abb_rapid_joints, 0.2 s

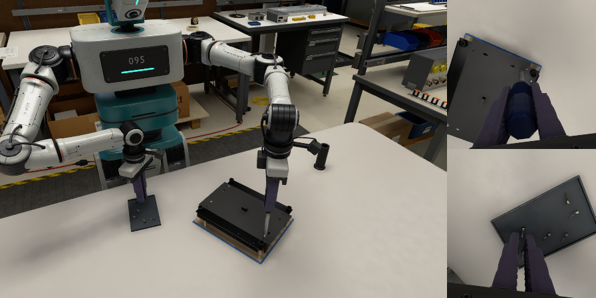R joints 63 27 -99 124 -123 86 53, 267 -67 35, 0 0 -100, 73 -68 1, 9. L joints 90 25 -90 55 -90 90 -90, 608 219 199, 0 0 -100, 86 -50 0, 29. Torso joints 393. Base. Camera 1091 -165 782, -74 37 -57, 43 90 2
T_ROB_R: MoveAbsJ [62.5,26.7,-99.3,123.8,-122.7,86.5,53.1], vmax, fine, tool0;
T_ROB_R: g_MoveTo 8.9;
T_ROB_L: MoveAbsJ [90.2,24.9,-90.3,55.3,-89.6,90.0,-89.6], vmax, fine, tool0;
T_ROB_L: g_MoveTo 28.6;
Set_torso [392.9];
Set_base [0.0,0.0,0.0];

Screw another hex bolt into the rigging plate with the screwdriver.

T_ROB_R: MoveAbsJ [62.3,26.9,-99.6,123.6,-123.1,86.1,52.9], vmax, fine, tool0;
T_ROB_R: g_MoveTo 9.5;
T_ROB_L: MoveAbsJ [90.1,24.7,-90.3,55.4,-89.7,89.9,-89.4], vmax, fine, tool0;
T_ROB_L: g_MoveTo 0.0;
Set_base [0.1,0.0,0.0];
